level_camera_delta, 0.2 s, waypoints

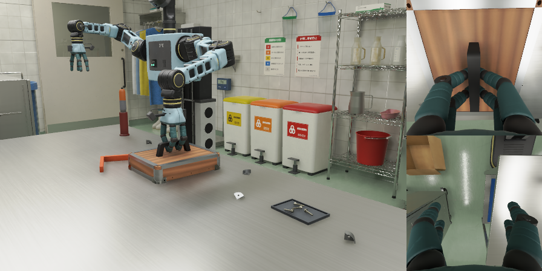R -674 60 1971, 0 100 0, 65 0 -76, 112, tips 19 -66 131, 19 66 131, -19 66 131, -19 -66 131. L -100 292 1144, 1 100 -1, -58 1 81, 0, tips 19 4 131, 19 -5 131, -19 -4 130, -19 6 130. Base. Camera 366, 0 22 98, 100 1 0

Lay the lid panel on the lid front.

R500500500500500500500 L500500500500500500504t500508500i500493500m500492500r500508500 B500500500
